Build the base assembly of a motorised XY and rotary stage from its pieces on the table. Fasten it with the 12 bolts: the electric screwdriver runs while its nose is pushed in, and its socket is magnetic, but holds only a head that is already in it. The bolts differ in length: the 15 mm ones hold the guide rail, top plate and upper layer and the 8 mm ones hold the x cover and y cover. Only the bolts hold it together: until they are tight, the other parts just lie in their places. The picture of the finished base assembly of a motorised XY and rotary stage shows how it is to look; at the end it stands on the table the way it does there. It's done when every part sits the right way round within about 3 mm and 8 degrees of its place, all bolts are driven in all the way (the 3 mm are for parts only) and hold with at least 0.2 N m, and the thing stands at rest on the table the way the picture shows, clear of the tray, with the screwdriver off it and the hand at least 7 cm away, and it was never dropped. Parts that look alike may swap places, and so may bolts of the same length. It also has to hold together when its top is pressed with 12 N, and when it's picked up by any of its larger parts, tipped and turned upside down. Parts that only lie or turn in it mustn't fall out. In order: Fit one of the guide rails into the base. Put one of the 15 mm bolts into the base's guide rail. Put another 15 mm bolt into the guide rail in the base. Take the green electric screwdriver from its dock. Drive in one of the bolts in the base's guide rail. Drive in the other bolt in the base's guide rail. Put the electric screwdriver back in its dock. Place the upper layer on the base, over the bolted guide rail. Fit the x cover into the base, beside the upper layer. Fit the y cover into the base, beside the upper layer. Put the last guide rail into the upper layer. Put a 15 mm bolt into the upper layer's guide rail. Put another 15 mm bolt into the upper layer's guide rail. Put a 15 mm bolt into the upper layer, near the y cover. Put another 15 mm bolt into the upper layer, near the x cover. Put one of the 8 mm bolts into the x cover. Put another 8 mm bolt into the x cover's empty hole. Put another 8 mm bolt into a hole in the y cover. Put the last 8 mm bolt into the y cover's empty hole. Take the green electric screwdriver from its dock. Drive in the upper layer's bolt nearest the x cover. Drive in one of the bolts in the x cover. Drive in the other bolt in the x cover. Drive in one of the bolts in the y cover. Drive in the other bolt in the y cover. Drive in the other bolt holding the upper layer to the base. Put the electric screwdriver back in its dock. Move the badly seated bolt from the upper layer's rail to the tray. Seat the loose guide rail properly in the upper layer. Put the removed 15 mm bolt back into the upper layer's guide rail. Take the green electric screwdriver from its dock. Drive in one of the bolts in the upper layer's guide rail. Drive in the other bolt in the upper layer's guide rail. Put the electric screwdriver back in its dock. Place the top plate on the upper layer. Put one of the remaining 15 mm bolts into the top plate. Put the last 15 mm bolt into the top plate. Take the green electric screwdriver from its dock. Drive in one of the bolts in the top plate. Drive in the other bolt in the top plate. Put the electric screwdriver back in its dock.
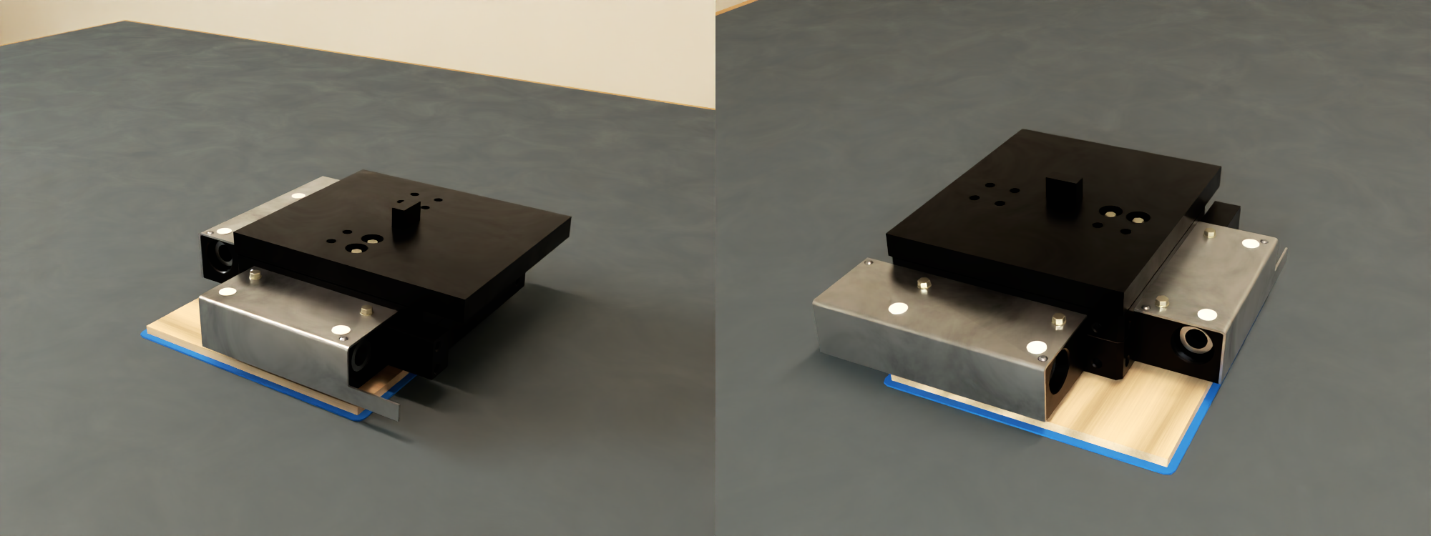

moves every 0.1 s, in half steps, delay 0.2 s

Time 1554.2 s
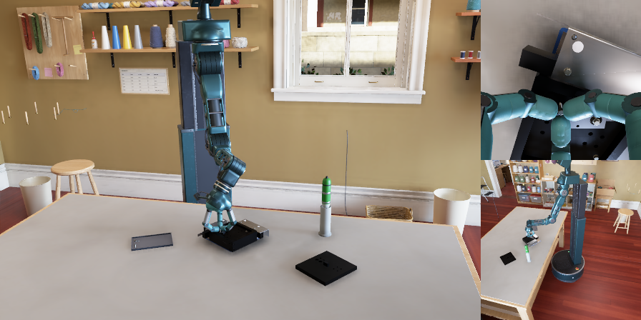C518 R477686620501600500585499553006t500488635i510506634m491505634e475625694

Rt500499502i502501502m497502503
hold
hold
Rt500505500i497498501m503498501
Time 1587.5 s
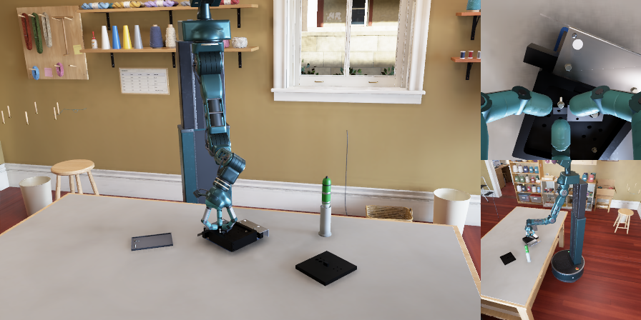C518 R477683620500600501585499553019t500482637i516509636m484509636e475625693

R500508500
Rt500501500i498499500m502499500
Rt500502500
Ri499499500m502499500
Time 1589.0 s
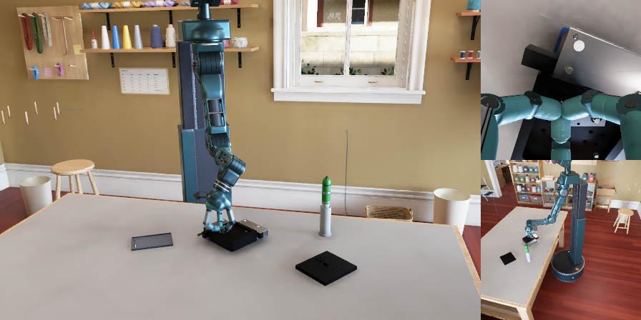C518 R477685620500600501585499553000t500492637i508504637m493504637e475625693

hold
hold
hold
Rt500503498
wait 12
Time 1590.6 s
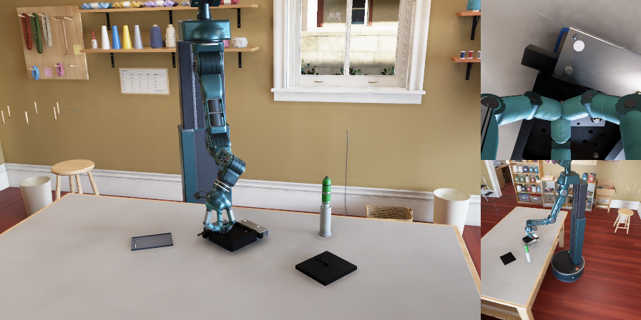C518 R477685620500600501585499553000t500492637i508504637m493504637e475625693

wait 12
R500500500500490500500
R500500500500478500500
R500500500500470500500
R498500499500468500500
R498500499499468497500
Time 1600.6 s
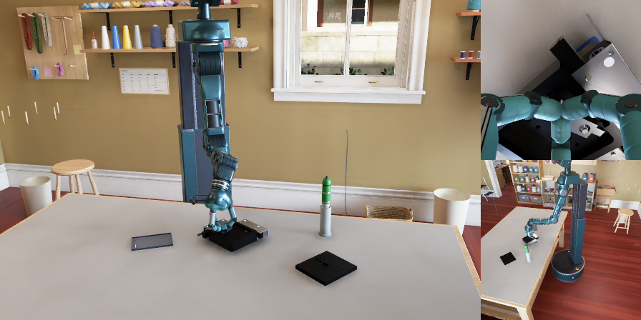C518 R477685620501600500547499588000t500492636i508504637m493504637e472627700

R500500500500500500500i496498497
Rt500501499i498499499m502499499
Rt500499500i501500500m499500500
hold
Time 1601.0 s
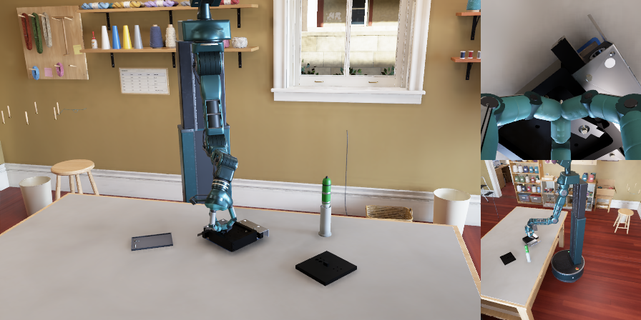C518 R477685620501600500546500589000t500492636i508504637m493504637e472628701

Rt500498500i502501500m498501500
Rt500498500m498501500
hold
hold
hold
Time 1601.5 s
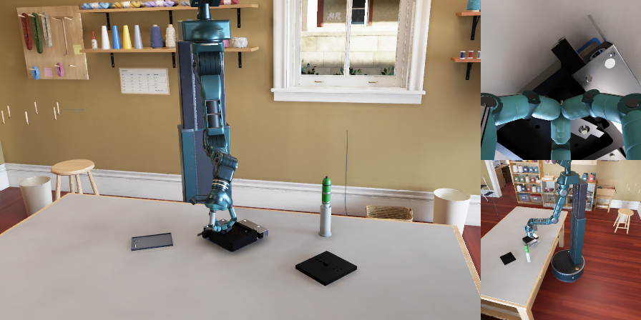C518 R477685620501600500546500589004t500490636i509505637m491505637e472628701

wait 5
Ri500500499
hold
hold
hold
R500500500500514500500
R500500500500538500500
R500500500500558500500
R500500500502564501500
R500500500501566503500
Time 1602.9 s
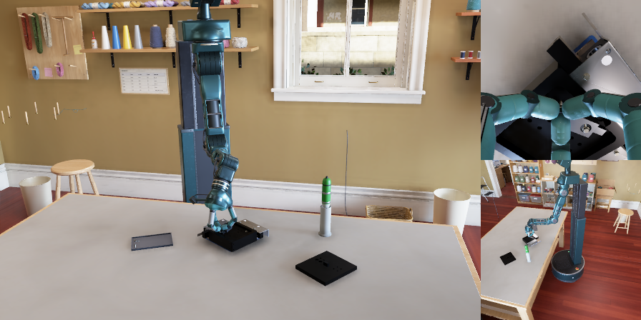C518 R477685620501600500556500583005t500489636i509505636m491505637e473627699

R501500498501566503500
R500500500500566500500
R500498500500566500500
R500500500502564501500
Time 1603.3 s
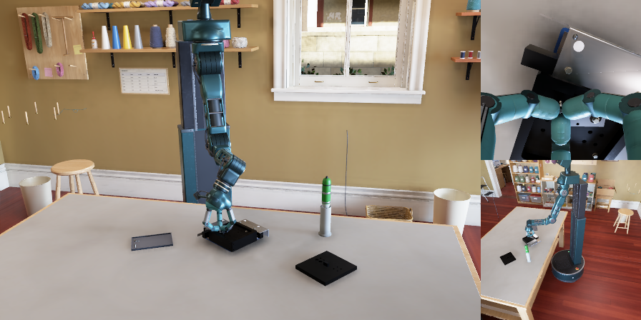C518 R477685620500600500587500549005t500489636i509505636m491505637e476624693

R501498498502550501500
R501500498502526501500
R502500501500508500500
hold
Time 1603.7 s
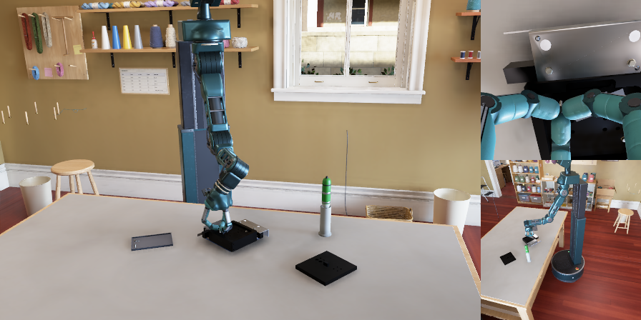C518 R477685620500600500600500508005t500489636i509505636m491505637e478620685

R499500502
hold
hold
hold
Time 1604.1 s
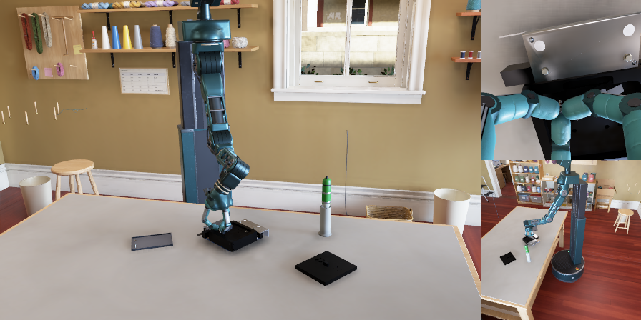C518 R477685621500600500600500504005t500489636i509505636m491505637e478620685

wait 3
Rt500504500i496498500m504498500
Rt500505500m505497500
Rt500505500i496498500
Rt500501499i498499499m502499498
R500500500t500503497i496498497m504498496
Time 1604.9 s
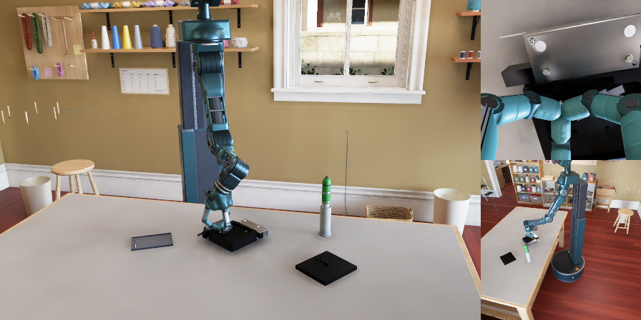C518 R477685620500600500600500504000t500492637i508504637m493504637e478620685

Ri496498496
Rm505497496
Rt500504498i495497497
hold
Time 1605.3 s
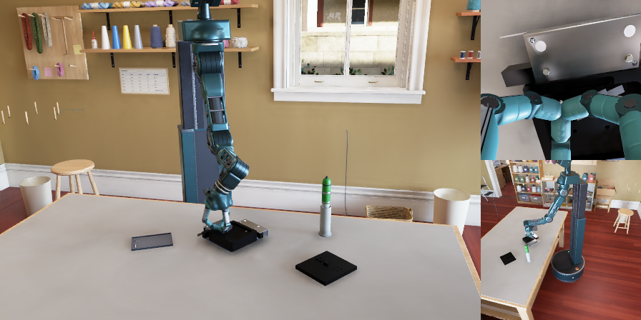C518 R477685620500600500600500504000t500492637i507504637m493504637e478620685

hold
hold
hold
hold
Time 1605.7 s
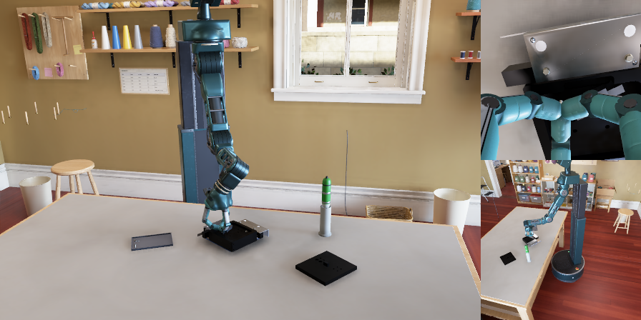C518 R477685620500600500600500504000t500492637i507504637m493504637e478620685

hold
hold
hold
hold
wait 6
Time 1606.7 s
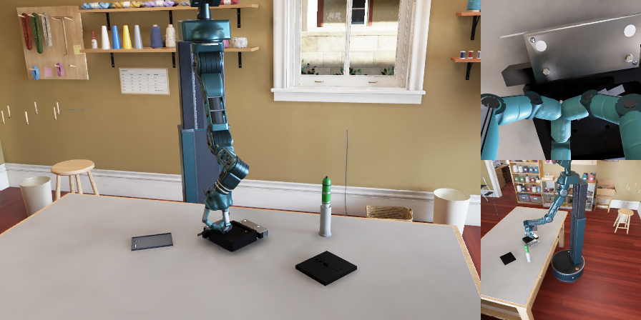C518 R477685620500600500600500504000t500492637i507504637m493504637e478620685

hold
Rt500504497
Ri495497496m506497496
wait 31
R500498500i495497497m505497496
R500496500t500503498i496498497
R500496500
hold
R499498502
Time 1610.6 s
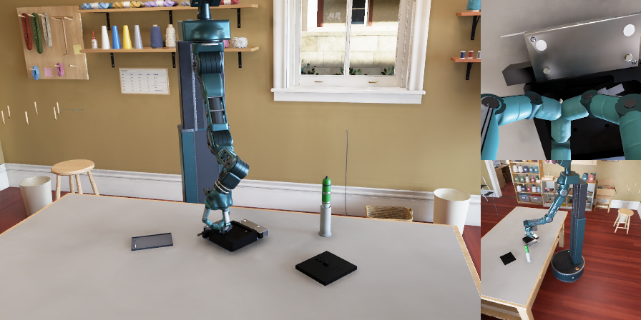C518 R477684620500600500600500504000t500492637i507504637m493504637e478620685

hold
R500500500m504497497
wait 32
R500498500
R500496500
R500496500
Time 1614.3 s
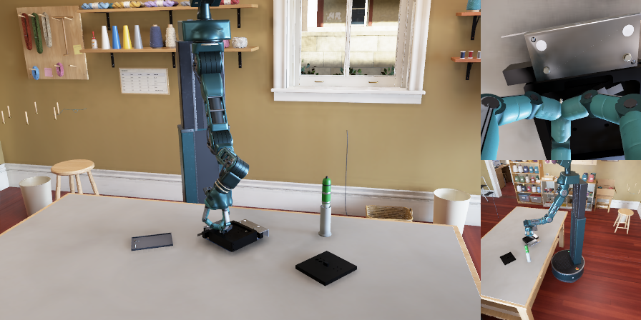C518 R477684620500600500600500504000t500492637i507504637m493504637e478620685

R500496500
hold
R500496500
hold
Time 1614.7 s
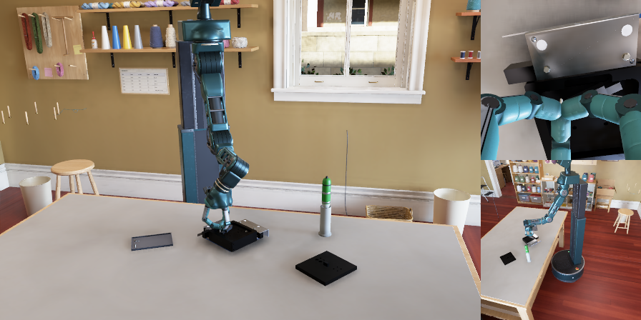C518 R477683620500600500600500504000t500492637i507504637m493504637e478620685

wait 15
Rm505497496
hold
hold
hold
hold
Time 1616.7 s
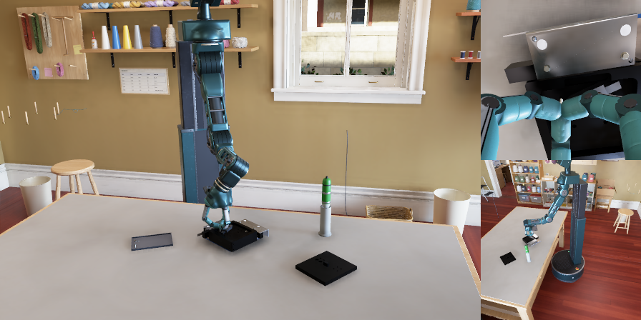C518 R477683620500600500600500504000t500492637i507504637m493504637e478620685

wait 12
R497484501
R491464501t500502498
R461462502499500502500
R425476502
R398492504t500503498
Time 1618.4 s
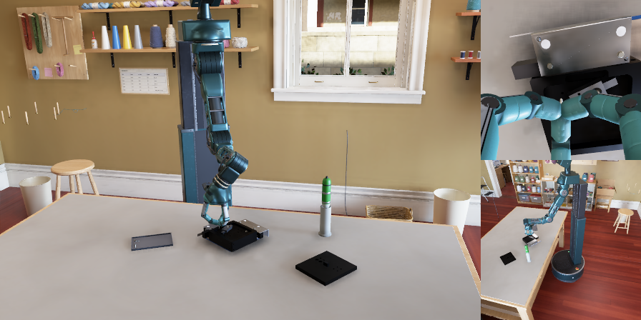C518 R476678620500600500600500504000t500492637i507504637m493504637e477620685

R389500503
R389504503
R389510503
R391518504
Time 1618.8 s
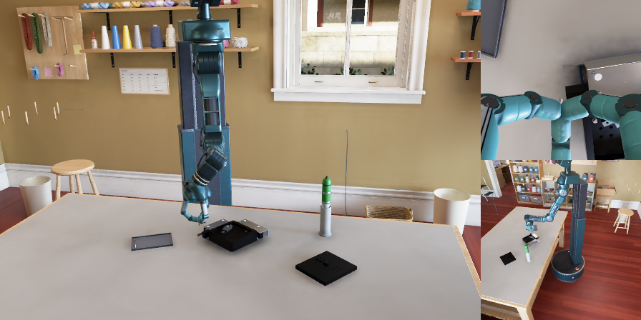C518 R455677621500600500600500504000t500492637i507504637m493504637e470622687

R392524506
R395526505m504498497
R399526504
R421530503
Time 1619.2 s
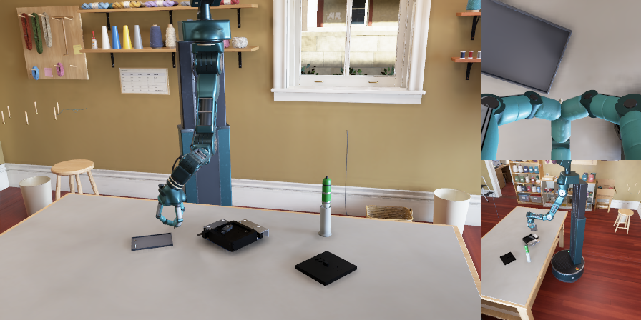C518 R433681622500600500600500504000t500492637i507504637m493504637e462622688

R449534502
R477538501
R492538499
R498526499
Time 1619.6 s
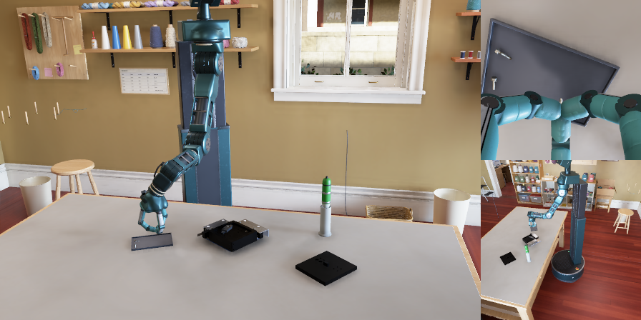C518 R418687623500600500600500504000t500492637i507504637m493504637e455621686

hold
hold
hold
hold
hold
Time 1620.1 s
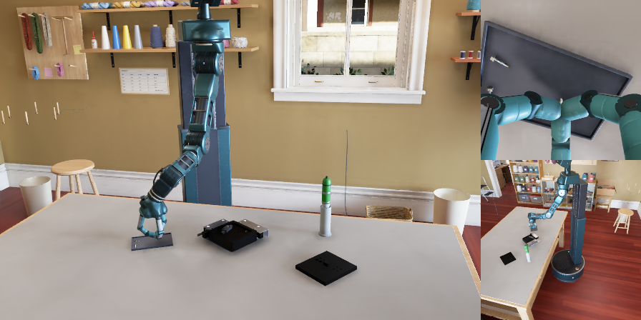C518 R418692622499600500600501504000t500492637i507504637m493504637e454620685

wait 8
R500504500
R500508500
hold
hold
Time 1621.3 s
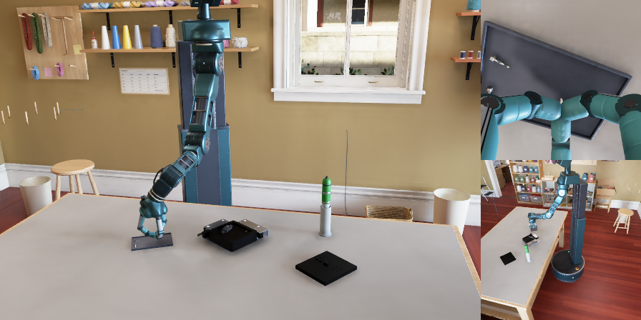C518 R418692623499600500600501504000t500492637i507504637m493504637e454620685

hold
hold
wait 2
Ri497498498
Rt500501499i499499499m502499499
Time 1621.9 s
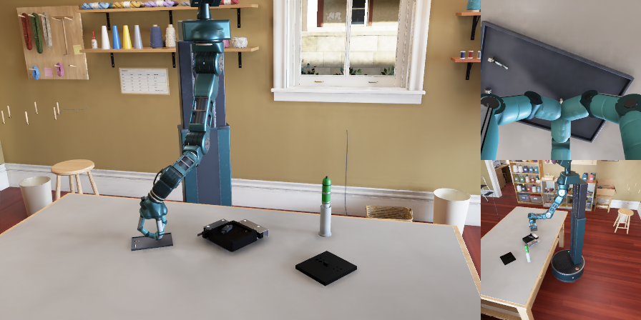C518 R418692622499600500600501504000t500492637i507504637m493504637e454620685

Rt500499500i501500500m499500500
Rt500496500i504502500m496502500
Rt500493500i505503500m494503500
Rm495503499
hold
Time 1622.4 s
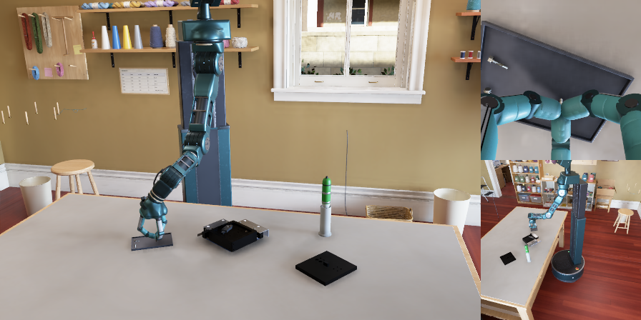C518 R418692623499600500600501504002t500490637i508505637m492505637e454620685

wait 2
Rt500499499i502501499m499501500
R501496498t500500499i501501499
Rt500494500i505503500m495503500
R500494500t500492500i507504500m493504500
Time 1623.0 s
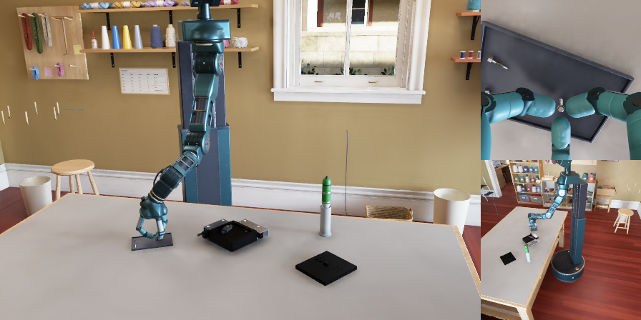C518 R418693623499600500600501504013t500484637i513507637m487508636e454620685

hold
Rt500497500m497502500
hold
hold
